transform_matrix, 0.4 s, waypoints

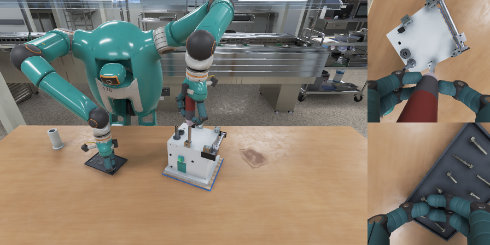R 453 23 2, 0 0 -100, -96 -28 0, 0, tips 0 -8 129, 12 6 131, -12 7 131. L 499 343 266, -12 -9 -99, 83 54 -14, 21, tips 0 20 128, 12 -17 130, -12 -20 129. Base. Camera 1057 323 607, -84 0 -54, 0 100 0
right matrix: 0.283 -0.959 0.000 0.453 -0.959 -0.283 -0.003 0.023 0.003 0.001 -1.000 0.002; gripper: 0.000; thumb: 0.000 -0.008 0.129; index: 0.012 0.006 0.131; middle: -0.012 0.007 0.131
left matrix: -0.550 0.827 -0.117 0.499 0.835 0.544 -0.085 0.343 -0.007 -0.145 -0.989 0.266; gripper: 0.021; thumb: 0.000 0.020 0.128; index: 0.012 -0.017 0.130; middle: -0.012 -0.020 0.129
base: 0.000 0.000 0.000

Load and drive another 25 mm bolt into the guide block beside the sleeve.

right thumb: 0.000 -0.005 0.128; index: 0.012 0.003 0.130; middle: -0.012 0.004 0.130
left matrix: -0.550 0.826 -0.120 0.499 0.835 0.543 -0.088 0.343 -0.008 -0.149 -0.989 0.263; gripper: 0.006; thumb: 0.000 0.008 0.123; index: 0.012 -0.006 0.124; middle: -0.012 -0.010 0.124
